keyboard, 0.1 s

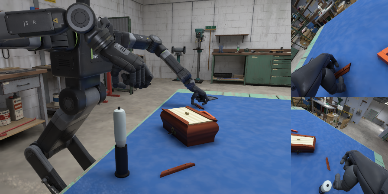R -38 125 603, 5 97 26, 98 0 -19, 20, tips 17 22 107, 17 71 108, 6 43 74, -10 40 66, -21 39 60. L 341 389 1345, 0 100 0, -99 -1 -15, 20, tips 17 -23 106, 17 -71 107, 6 -44 74, -10 -40 66, -22 -39 60. Base. Camera 401, 0 24 97, 100 1 0

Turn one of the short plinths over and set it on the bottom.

L> d1 f1
